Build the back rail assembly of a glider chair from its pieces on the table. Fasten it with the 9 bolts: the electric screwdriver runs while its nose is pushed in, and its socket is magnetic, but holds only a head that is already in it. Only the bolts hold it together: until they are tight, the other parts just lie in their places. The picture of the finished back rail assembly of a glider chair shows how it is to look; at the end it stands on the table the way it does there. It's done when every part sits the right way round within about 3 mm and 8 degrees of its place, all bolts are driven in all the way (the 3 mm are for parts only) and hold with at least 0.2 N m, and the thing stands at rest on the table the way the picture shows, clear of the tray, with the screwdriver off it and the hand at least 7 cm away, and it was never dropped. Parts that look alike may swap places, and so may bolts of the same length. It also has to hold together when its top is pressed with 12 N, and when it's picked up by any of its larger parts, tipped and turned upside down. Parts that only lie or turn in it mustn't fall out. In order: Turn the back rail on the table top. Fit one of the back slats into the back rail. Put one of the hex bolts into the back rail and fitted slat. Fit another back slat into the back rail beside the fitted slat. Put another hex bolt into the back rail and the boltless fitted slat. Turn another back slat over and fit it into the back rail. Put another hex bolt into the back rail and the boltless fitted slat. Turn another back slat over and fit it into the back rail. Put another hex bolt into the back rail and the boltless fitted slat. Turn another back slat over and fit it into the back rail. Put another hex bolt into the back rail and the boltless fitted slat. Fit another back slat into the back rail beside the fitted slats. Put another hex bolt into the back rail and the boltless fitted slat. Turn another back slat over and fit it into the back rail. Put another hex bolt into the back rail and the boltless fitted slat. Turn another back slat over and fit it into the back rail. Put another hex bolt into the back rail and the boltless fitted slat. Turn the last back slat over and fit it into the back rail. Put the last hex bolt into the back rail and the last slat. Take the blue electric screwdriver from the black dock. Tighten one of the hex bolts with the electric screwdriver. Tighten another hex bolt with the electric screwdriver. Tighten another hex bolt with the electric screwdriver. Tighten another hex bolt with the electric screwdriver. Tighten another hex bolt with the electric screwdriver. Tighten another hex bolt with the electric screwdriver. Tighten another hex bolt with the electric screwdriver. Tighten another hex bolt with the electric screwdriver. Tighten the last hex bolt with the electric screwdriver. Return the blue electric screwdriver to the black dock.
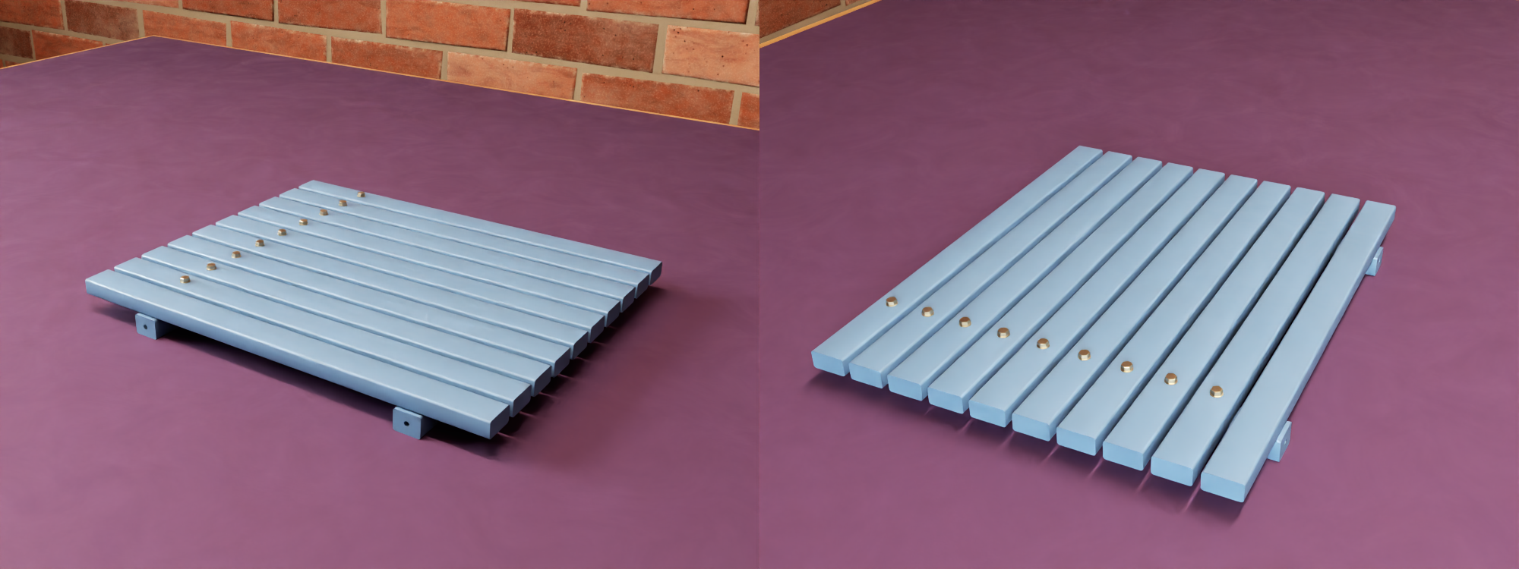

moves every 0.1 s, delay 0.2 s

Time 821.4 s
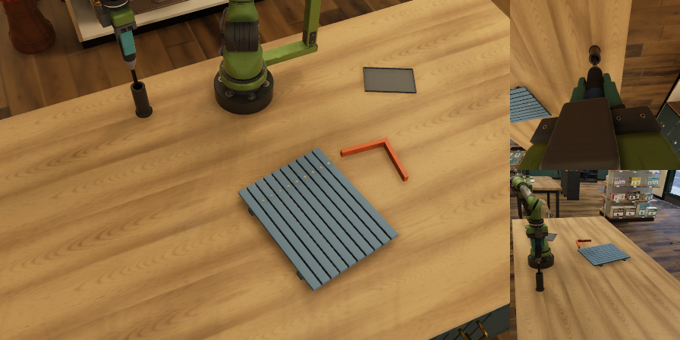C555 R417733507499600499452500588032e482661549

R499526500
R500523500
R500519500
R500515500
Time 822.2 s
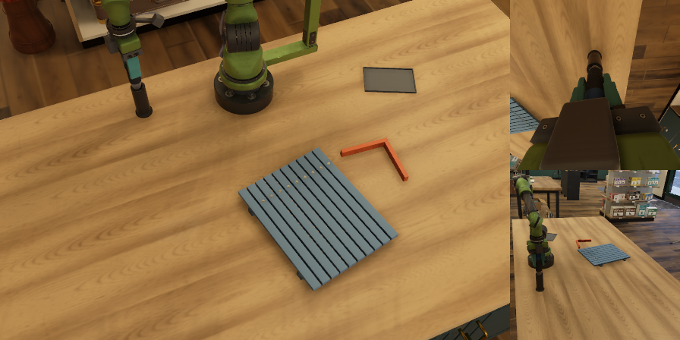C555 R417750507499600499452500588032e479660543

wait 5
R499500500500500501526
hold
hold
hold
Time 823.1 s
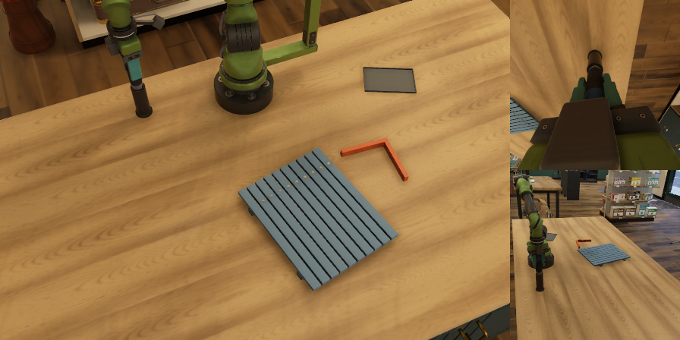C555 R418751507500600499452500588032e478660542

hold
hold
R500499500
R500495500
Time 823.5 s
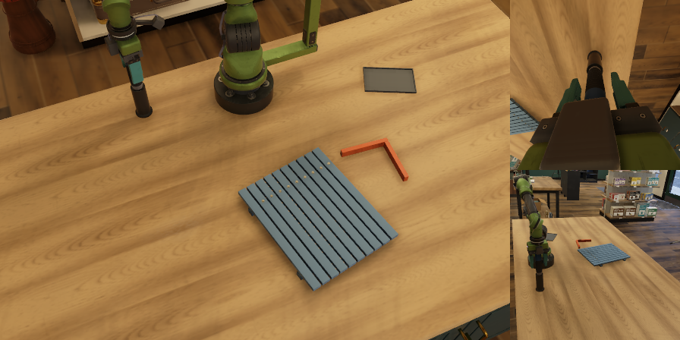C555 R417751507499600499452500588058e478660543

R500489499
R500483499
R500477499
R500472500
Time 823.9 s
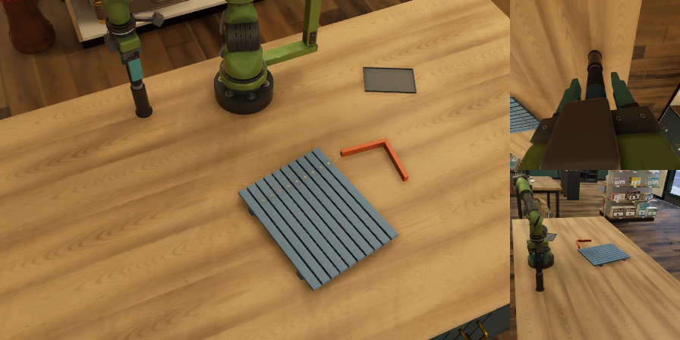C555 R417746506499600499452500588058e480660544

R501470501
R501469501
R500471501
R500475500
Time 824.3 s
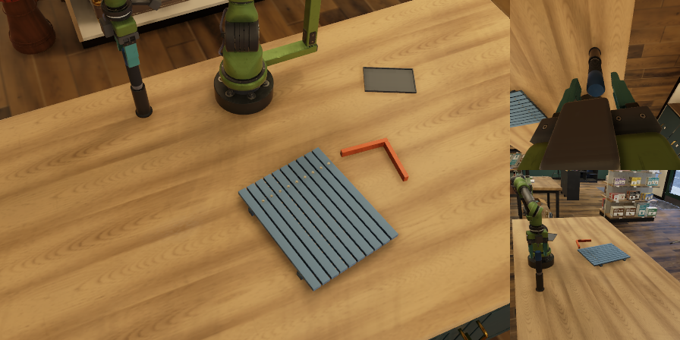C555 R417733507499600499452500588058e483661548

R500481499e499501501
R499487499
R500493499
R500497500
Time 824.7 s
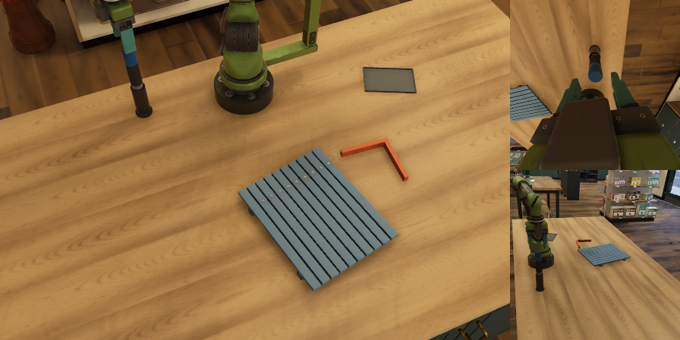C555 R417724506499600499452500588058e483661549

hold
hold
hold
hold
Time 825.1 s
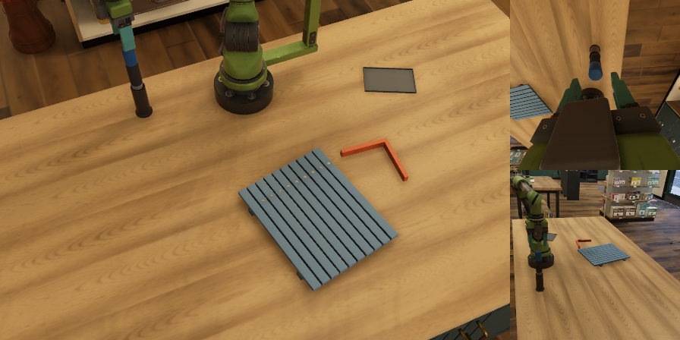C555 R417723506499600499452500588058e483661549

hold
hold
hold
hold
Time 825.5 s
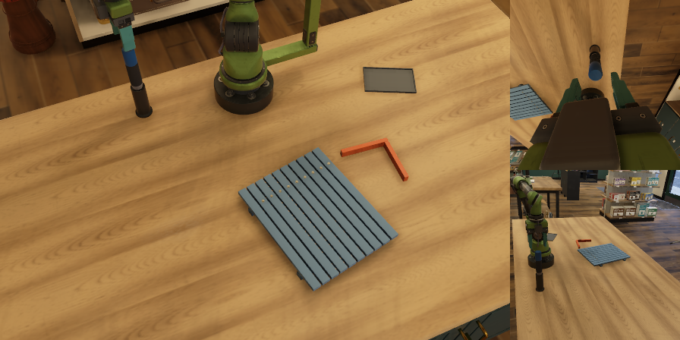C555 R417723506499600499452500588058e483661549

hold
hold
hold
hold
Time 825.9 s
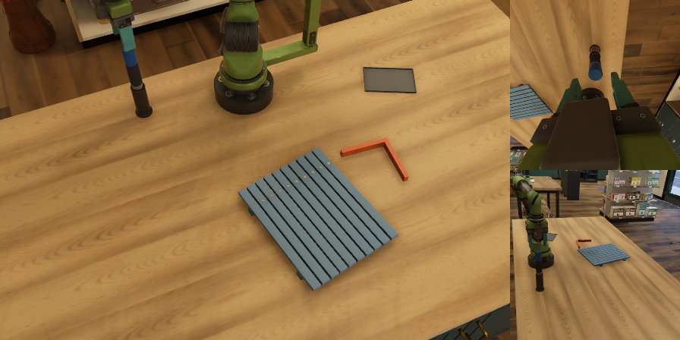C555 R417723506499600499452500588058e483661549

done
